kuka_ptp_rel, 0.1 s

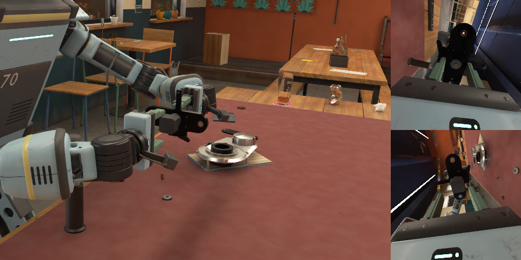R joints 72 39 -49 84 143 -58 7, 551 -96 241, 1 100 0, 0 0 -100, 60. L joints 78 32 -58 83 141 -51 10, 553 20 238, -1 -100 -4, 2 -4 100, 48. Torso joints 425. Base. Camera 914 -991 532, -28 91 -29, 95 31 6

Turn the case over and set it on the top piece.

R: PTP_REL {A1 -0.61, A2 0.77, A3 0.92, A4 -0.40, A5 0.32, A6 -1.35, A7 -0.38}
L: PTP_REL {A1 2.58, A2 2.60, A3 -2.07, A4 0.84, A5 -1.87, A6 -0.86, A7 4.94}
L: GRIP(35.8)
